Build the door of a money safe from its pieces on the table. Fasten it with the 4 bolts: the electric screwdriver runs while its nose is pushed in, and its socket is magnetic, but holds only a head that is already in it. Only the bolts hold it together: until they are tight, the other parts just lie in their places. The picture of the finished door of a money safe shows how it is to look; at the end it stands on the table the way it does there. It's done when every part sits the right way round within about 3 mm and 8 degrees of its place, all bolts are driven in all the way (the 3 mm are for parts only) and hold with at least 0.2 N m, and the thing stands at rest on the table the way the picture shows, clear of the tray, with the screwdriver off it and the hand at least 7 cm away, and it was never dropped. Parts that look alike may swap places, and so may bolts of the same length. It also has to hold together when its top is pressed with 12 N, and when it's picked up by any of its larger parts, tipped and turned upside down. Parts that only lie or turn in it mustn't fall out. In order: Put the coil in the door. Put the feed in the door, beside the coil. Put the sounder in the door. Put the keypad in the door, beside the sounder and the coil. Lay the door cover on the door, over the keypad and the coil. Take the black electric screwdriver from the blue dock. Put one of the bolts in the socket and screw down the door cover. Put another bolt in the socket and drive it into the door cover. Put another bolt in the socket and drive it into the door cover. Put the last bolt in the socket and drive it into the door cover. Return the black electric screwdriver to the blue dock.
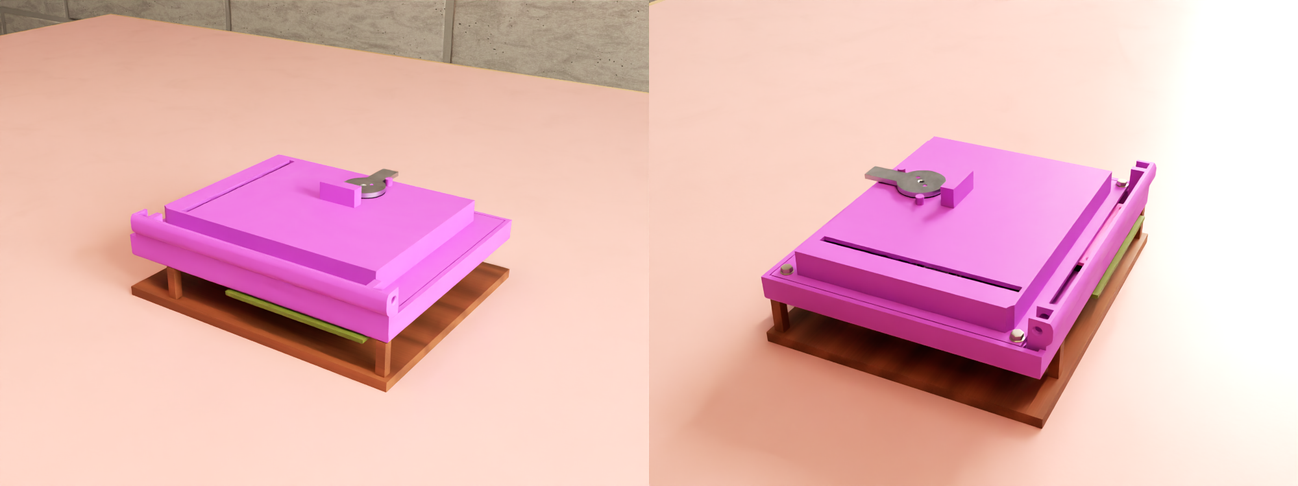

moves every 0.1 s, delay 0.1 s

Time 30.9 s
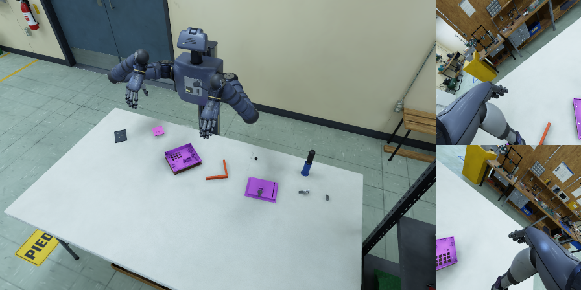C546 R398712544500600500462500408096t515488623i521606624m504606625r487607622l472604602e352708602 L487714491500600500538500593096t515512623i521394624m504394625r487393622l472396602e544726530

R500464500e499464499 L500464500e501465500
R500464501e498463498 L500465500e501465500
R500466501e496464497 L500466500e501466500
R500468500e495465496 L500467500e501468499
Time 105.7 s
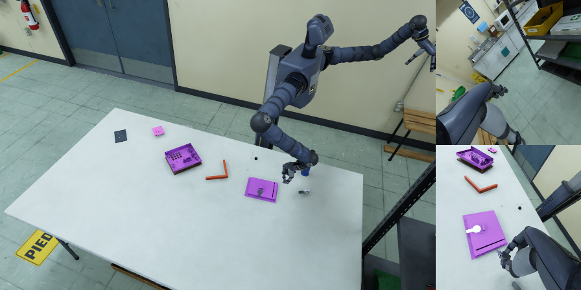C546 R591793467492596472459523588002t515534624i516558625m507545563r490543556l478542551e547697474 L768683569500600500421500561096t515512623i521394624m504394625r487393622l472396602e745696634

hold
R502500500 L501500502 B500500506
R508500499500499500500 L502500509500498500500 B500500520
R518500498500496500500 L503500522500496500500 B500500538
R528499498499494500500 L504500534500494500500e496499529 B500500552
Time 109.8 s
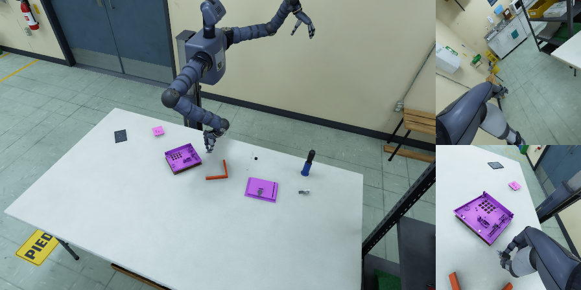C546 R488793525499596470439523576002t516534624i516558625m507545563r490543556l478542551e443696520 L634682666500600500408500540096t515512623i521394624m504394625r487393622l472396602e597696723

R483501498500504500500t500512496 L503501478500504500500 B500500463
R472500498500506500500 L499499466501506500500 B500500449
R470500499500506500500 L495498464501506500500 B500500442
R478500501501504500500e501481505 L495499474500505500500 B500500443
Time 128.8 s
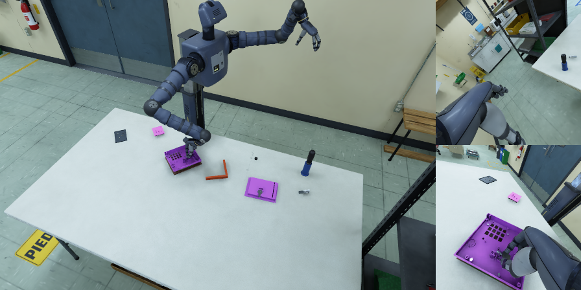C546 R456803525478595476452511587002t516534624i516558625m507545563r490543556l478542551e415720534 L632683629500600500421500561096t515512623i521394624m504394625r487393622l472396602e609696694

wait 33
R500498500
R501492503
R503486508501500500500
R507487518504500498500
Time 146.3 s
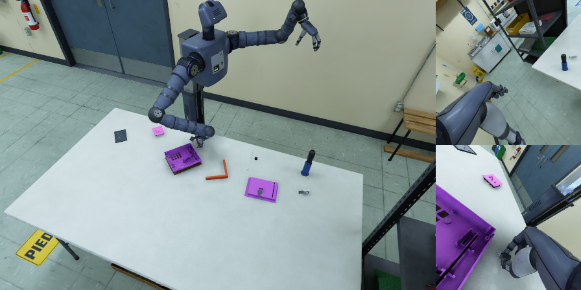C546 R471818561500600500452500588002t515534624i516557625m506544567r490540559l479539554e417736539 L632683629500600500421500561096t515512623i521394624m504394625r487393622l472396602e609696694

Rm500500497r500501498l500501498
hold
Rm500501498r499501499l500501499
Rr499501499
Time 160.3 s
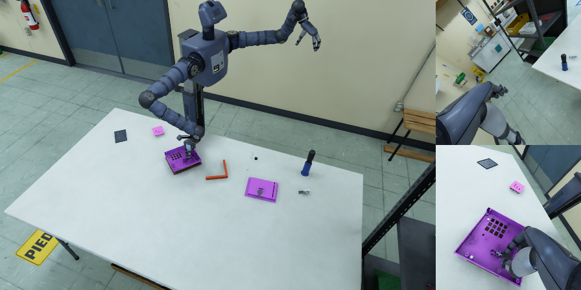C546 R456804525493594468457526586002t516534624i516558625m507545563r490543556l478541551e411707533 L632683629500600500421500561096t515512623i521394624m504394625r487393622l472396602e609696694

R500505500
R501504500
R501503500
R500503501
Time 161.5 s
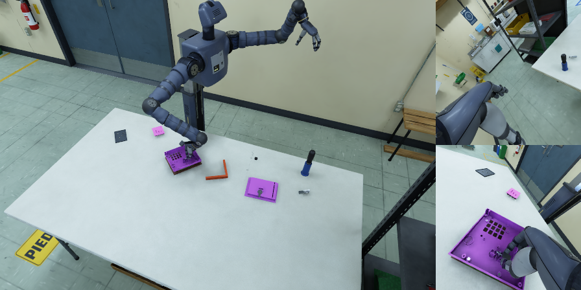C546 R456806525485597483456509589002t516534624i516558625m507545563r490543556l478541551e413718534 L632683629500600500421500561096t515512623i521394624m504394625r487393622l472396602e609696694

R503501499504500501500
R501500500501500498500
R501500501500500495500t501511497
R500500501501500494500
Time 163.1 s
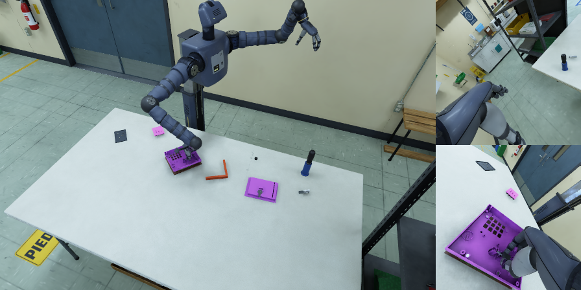C546 R455807524501600496456504590003t516534624i516557625m507545563r490543556l478541551e412715534 L632683629500600500421500561096t515512623i521394624m504394625r487393622l472396602e609696694

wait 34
Rt500512496
hold
hold
Rt501511497
Rt501506498i501494498
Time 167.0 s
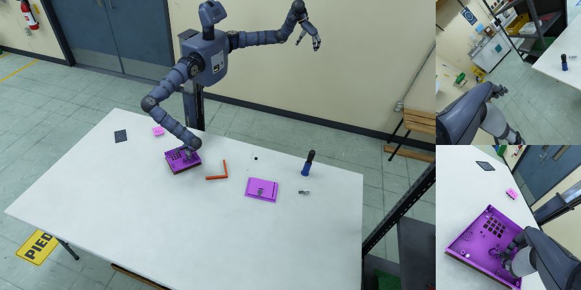C546 R455807524501600496456504590002t515534624i516558625m507545563r490543556l478541551e412715534 L632683629500600500421500561096t515512623i521394624m504394625r487393622l472396602e609696694

Rt500501500i500499500
Rt500499500i500501500
Rt500497500i500502500
Rt500496500i500503500
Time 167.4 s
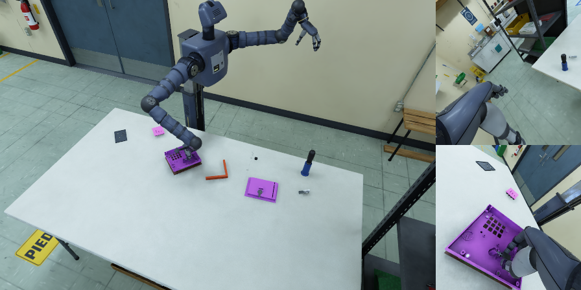C546 R455807524501600496456504590005t515532624i516559626m507545563r490543556l478541551e412715534 L632683629500600500421500561096t515512623i521394624m504394625r487393622l472396602e609696694

hold
Rt500499500i499503500
Ri499503500m500499503r500499502l500499501
Rm500500504r500499504l500499503
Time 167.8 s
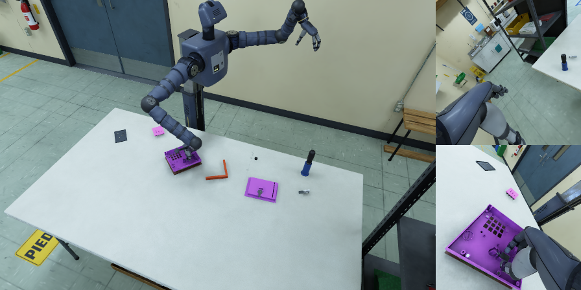C546 R456808524501600496456504590009t515529624i516562626m507545563r490543556l478541551e412715534 L632683629500600500421500561096t515512623i521394624m504394625r487393622l472396602e609696694

Rm500499508r500497505l501498507
Rr500499506
Rm500501504l500500503
Rm500500502r500501503l500500502
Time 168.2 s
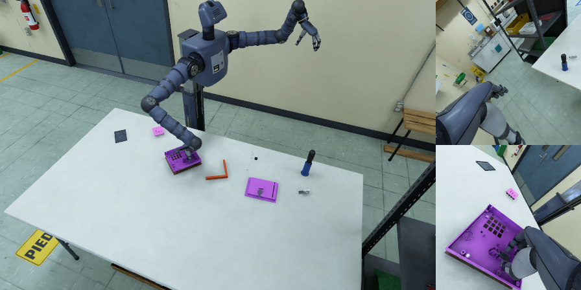C546 R456808524501600496456504590009t515529624i515564626m507544570r490540562l479539557e412715534 L632683629500600500421500561096t515512623i521394624m504394625r487393622l472396602e609696694

Rm500499503r500500502l500500502
Rr500500502
hold
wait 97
R500498500
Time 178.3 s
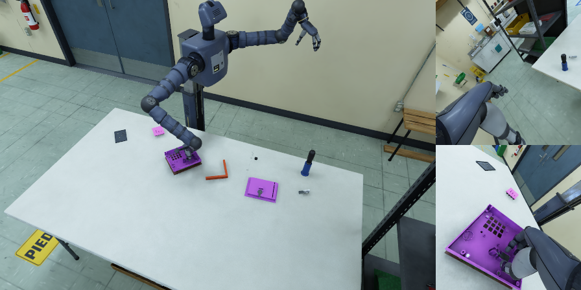C546 R456808524501600496456504590009t515529624i515564626m507543574r490541566l479539559e412715534 L632683629500600500421500561096t515512623i521394624m504394625r487393622l472396602e609696694

R500490500
R501481499499501500500
R504477498495504497500
R509479497492508494500
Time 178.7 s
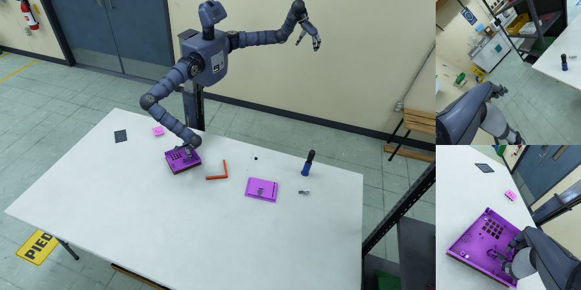C546 R456802524501600494457506590009t515529624i515564626m507543574r490541566l479539559e412711534 L632683629500600500421500561096t515512623i521394624m504394625r487393622l472396602e609696694

R513486496489511492500
R515494495488514490500
R516497494488514489500
R516497494489513489500
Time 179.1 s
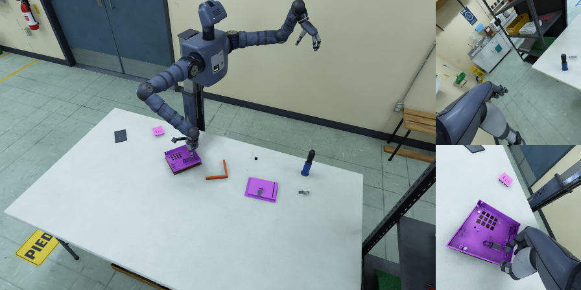C546 R462797521511596476476526593009t515529624i515564626m507543574r490541566l479539559e411696533 L632683629500600500421500561096t515512623i521394624m504394625r487393622l472396602e609696694

R516496494489514488500
R516495494490515487500
R517493493491515485500
R517493493491514485500
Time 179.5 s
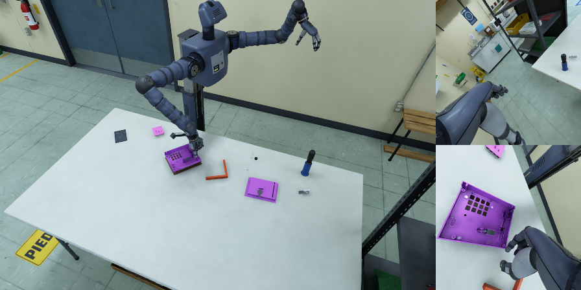C546 R470795517520588457502543590009t515529624i515564626m507543574r490541566l479539559e412686534 L632683629500600500421500561096t515512623i521394624m504394625r487393622l472396602e609696694

R516493494492514485500
R517493495493513485500
R517492495494512484500
R517492495495512483500
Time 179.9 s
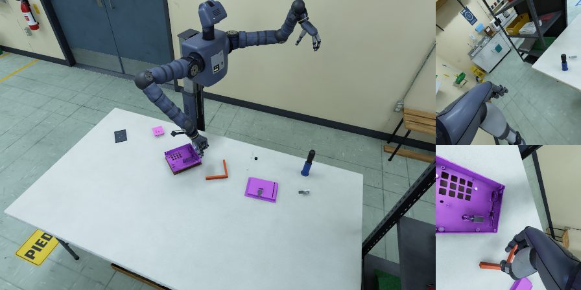C546 R477791514528577442531550581009t515529624i515564626m507543574r490541566l479539559e412680536 L632683629500600500421500561096t515512623i521394624m504394625r487393622l472396602e609696694

R517490494495512482500
R517489494496512481500e509492496
R517488495496511481500
R517488496497510481500
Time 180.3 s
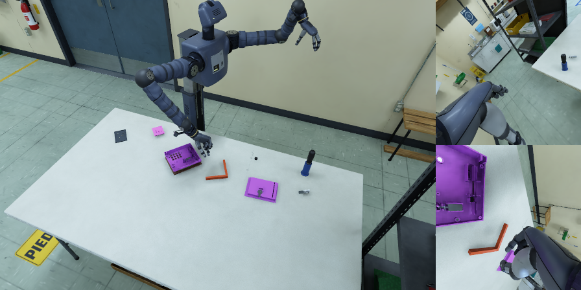C546 R486785511537562431560541568009t515529624i515564626m507543574r490541566l479539559e414677535 L632683629500600500421500561096t515512623i521394624m504394625r487393622l472396602e609696694

R516488495498509481500
R516488496498507481500t500496500i500504499
R515487496499506480500t500488500i500512499
R515485496499505479500
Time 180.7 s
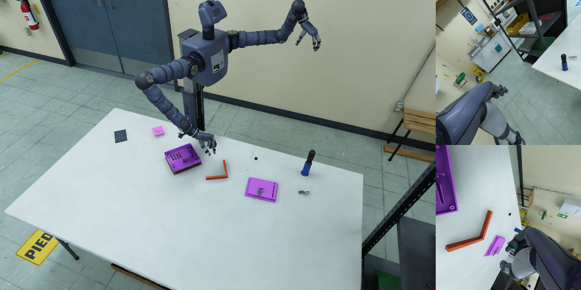C546 R493779508544548424577522559016t515525624i516569625m507543574r490541566l479539559e411682536 L632683629500600500421500561096t515512623i521394624m504394625r487393622l472396602e609696694

R515484497499504479500
R515483497500503478500
R514483498500501478500
R513484499500499479500
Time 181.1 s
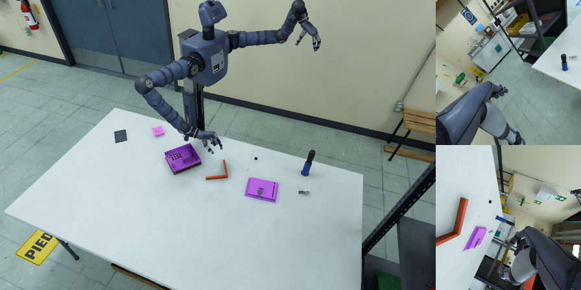C546 R500772507553534422583499556027t515518624i515576625m507543574r490541566l479539559e410687535 L633683629500600500421500561096t515512623i521394624m504394625r487393622l472396602e609696694

R511484500501498480500
R511484500500496480500
R511484501500494481500
R510484502500492481500
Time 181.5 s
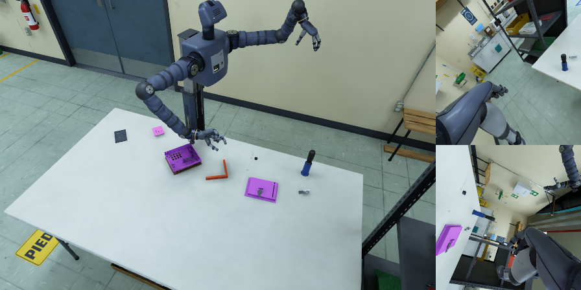C546 R505765507564516425576474559027t515518624i515576625m507543574r490541566l479539559e410695534 L632683629500600500421500561096t515512623i521394624m504394625r487393622l472396602e609696694

R510484503500490482500
R510484504500489483500
R510484504499487485500
R510484505498485486500
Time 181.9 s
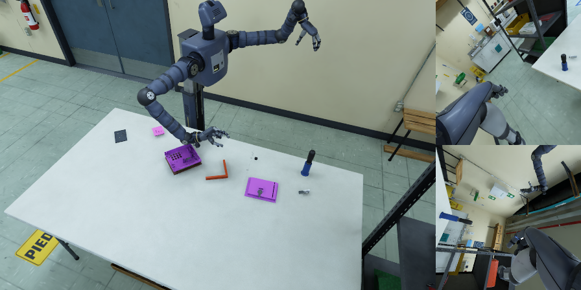C546 R510757509577498436557456570027t515518624i515576625m507543574r490541566l479539559e410704534 L632683629500600500421500561096t515512623i521394624m504394625r487393622l472396602e609696694

R509486505498483488500
R509487506498482490500
R508489507497481493500
R507490507496480496500
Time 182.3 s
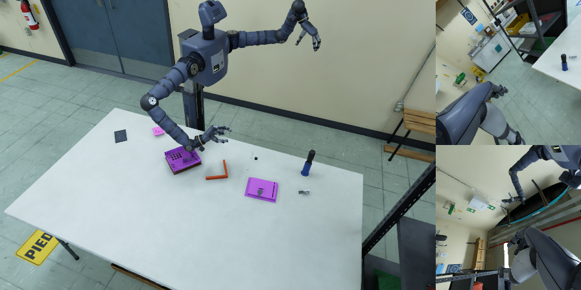C546 R514750512589482458529451582027t515518624i515576625m507543574r490541566l479539559e412712534 L632683629500600500421500561096t515512623i521394624m504394625r487393622l472396602e609696694

R507491507495480499500
R506492506494481501500
R506494506494481503500
R505495506494482505500
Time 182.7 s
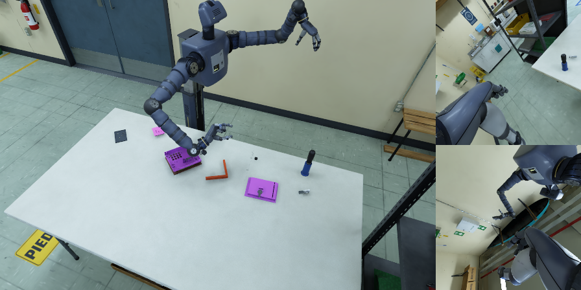C546 R517746516597479488502458591027t515518624i515576625m507543574r490541566l479539559e416718533 L632683629500600500421500561096t515512623i521394624m504394625r487393622l472396602e609696694

R505496505494482507500
R504498505493483510500
R504499504492484512500
R504499503491485514500
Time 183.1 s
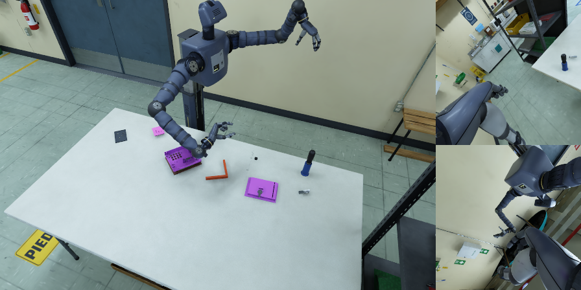C546 R520746520598495519481467593027t515518624i515576625m507543574r490541566l479539559e422721530 L632683629500600500421500561096t515512623i521394624m504394625r487393622l472396602e609696694

R504499502491486515500
R503500502491488516500
R503500501491491516500
R502500500491492517500
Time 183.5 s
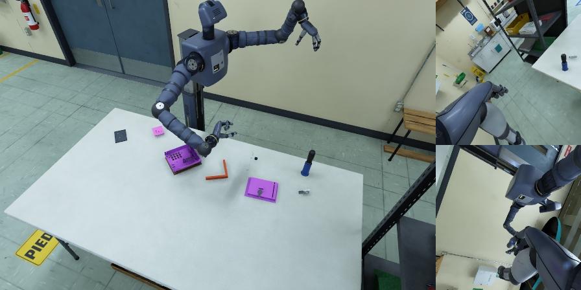C546 R521747521592518534471473592027t515518624i515576625m507543574r490541566l479539559e426720528 L632683629500600500421500561096t515512623i521394624m504394625r487393622l472396602e609696694

R501500499490493519500
R502501498489494520500
R502501498489496520500
R502500497490497519500
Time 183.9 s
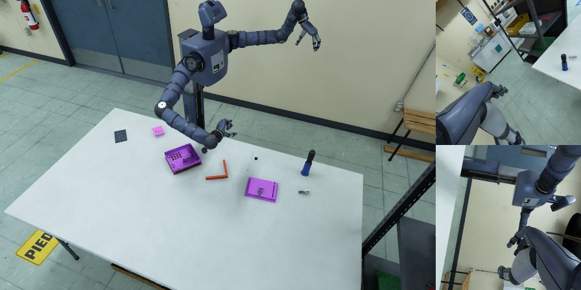C546 R521748521579548537469478593027t515518624i515576625m507543574r490541566l479539559e431718525 L632683629500600500421500561096t515512623i521394624m504394625r487393622l472396602e609696694

R501500497490499519500
R501501496489500520500
R501500495488501520500
R501500495488503520500
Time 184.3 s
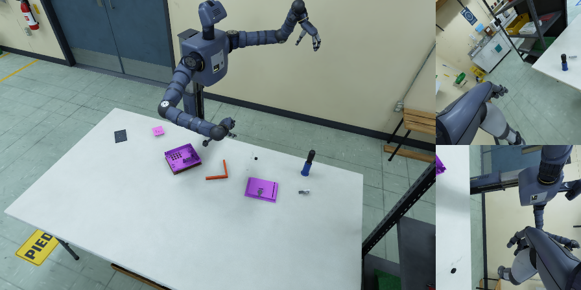C546 R521750518560575529474485595027t515518624i515576625m507543574r490541566l479539559e436715523 L632683629500600500421500561096t515512623i521394624m504394625r487393622l472396602e609696694

R501500496489504519500
R501499495489504519500
R501498494488506519500
R501498494487507519500
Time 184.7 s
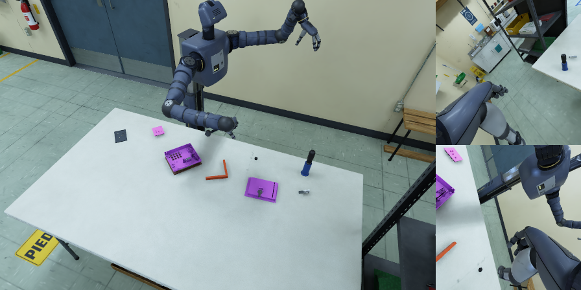C546 R520750515536592511483495598027t515518624i515576625m507543574r490541566l479539559e441713521 L632683629500600500421500561096t515512623i521394624m504394625r487393622l472396602e609696694

R500498493486508520500
R500497493486509520500
R500497495489508516500
R500498496492506511500
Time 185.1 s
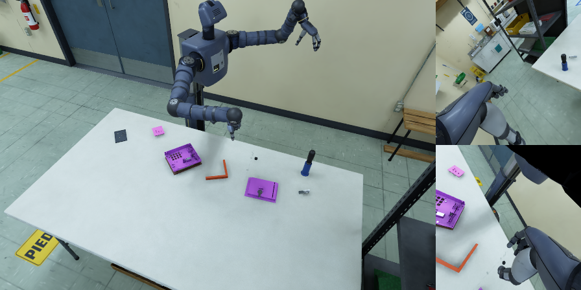C546 R519750511505599488495512599027t515518624i515576625m507543574r490541566l479539559e450710520 L633683629500600500421500561096t515512623i521394624m504394625r487393622l472396602e609696694

R500498498496503505500
hold
R499500500500500500500
hold
hold
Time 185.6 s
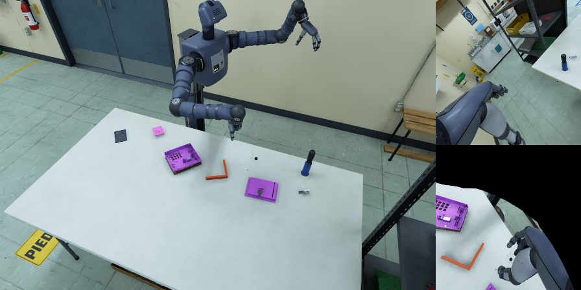C546 R519749510500599484498516599027t515518624i515576625m507543574r490541566l479539559e451709519 L632683629500600500421500561096t515512623i521394624m504394625r487393622l472396602e609696694

hold
R502500501 L500500503 B500500508
R511500503500498500500 L501500512500498500500 B500500524
R524500509500495500500 L504500526500495500500 B500500542
R533499515499493500500 L506500537499494500500e495499530 B500500554
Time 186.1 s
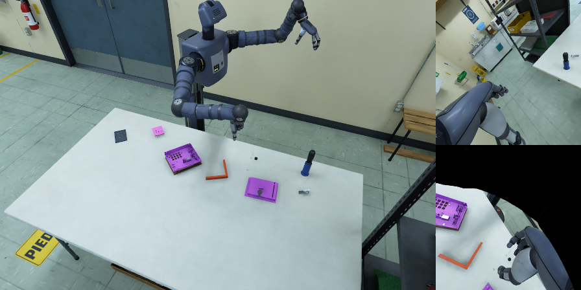C546 R528750513502599485491515598027t515518624i515576625m507543574r490541566l479539559e465710518 L633682639500600501417500555096t515512623i521394624m504394625r487393622l472396602e606697707

R531498516499494500500e530497503 L504501537499494500500 B500500559
R519498512500496500500 L500500525500496500500 B500500557
R503499502500499500500 L497499505 B500500547
R487502491500502500500 L498499485501502500500 B500500530
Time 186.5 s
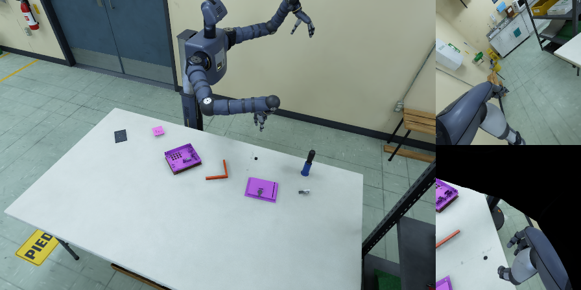C546 R563749531505599485467516593027t515518624i515576625m507543574r490541566l479539559e497709520 L634683679500600500406500533096t515512623i521394624m504394625r487393622l472396602e592696736

R477501481500505499500 L502498468501505500500e510501476 B501500512
R472502478500507500500e468499490 L504499461500507500500 B505500501
R475501482501506500500 L504499466500506500500 B513500498
R486499490 L504499481500503500500e506499483 B522500499
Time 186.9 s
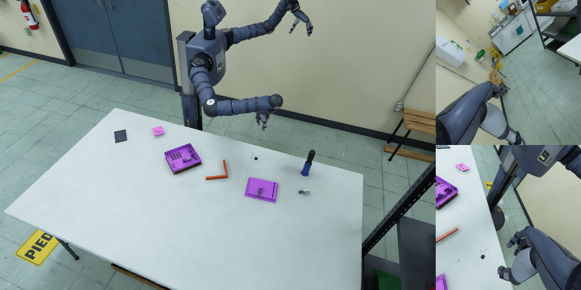C546 R559749528504599484470516594027t515518624i515576625m507543574r490541566l479539559e492709517 L634683673500600500407500536096t515512623i521394624m504394625r487393622l472396602e594696731

R496501497500501501500 L505503493 B531500499
B539500499
B546500499
B552500500
